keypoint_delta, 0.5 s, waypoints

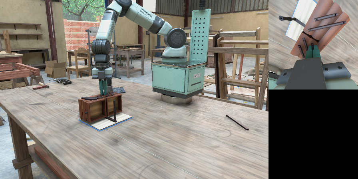R -157 267 957, 0 100 0, -100 0 0, 6. Camera 389, 0 26 97, 100 1 0

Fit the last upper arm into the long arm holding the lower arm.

R500490501515501498485501498
